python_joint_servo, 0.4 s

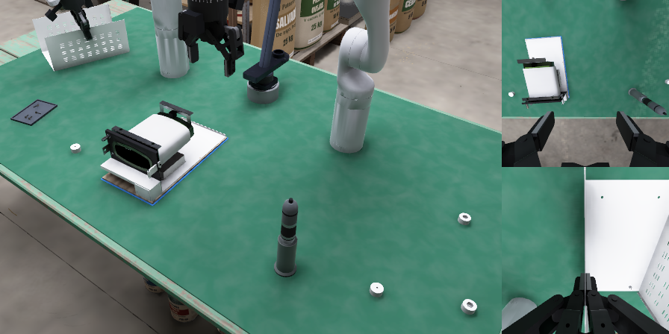R joints -43 24 23 124 -3 41 46, 179 -607 108, -16 6 -98, -36 -93 0, 0. L joints 3 14 -27 83 6 84 150, 427 169 355, 0 0 -100, 0 100 0, 85. Camera 1078 749 826, -61 -45 -65, -60 80 1
right.servo_j([-0.752, 0.418, 0.397, 2.156, -0.058, 0.723, 0.805])
right.gripper.move(0.000)
left.servo_j([0.050, 0.246, -0.474, 1.451, 0.112, 1.471, 2.619])
left.gripper.move(0.085)

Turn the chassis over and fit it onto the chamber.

right.servo_j([-0.698, 0.389, 0.418, 2.124, -0.071, 0.805, 0.695])
